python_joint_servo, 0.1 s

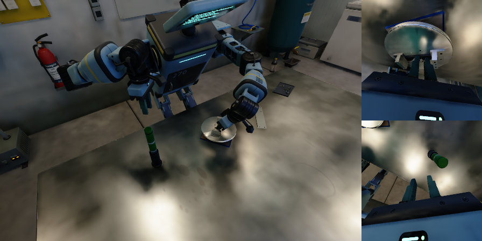R joints 152 72 -92 115 110 -109 1, 413 -370 267, 0 0 -100, 72 -69 0, 28. L joints 120 -7 -97 48 -61 98 62, 503 -61 68, -49 -6 -87, 12 -99 0, 13. Torso joints 328. Base. Camera 934 -509 674, -65 35 -68, 52 86 -5
right.servo_j([2.646, 1.249, -1.606, 2.004, 1.918, -1.904, 0.009])
right.gripper.move(0.028)
left.servo_j([2.095, -0.116, -1.696, 0.836, -1.062, 1.704, 1.079])
left.gripper.move(0.013)
torso.move(0.328)
base.move(0.000, 0.000, 0.000)

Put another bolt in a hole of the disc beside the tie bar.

left.servo_j([2.098, -0.116, -1.694, 0.838, -1.061, 1.707, 1.081])
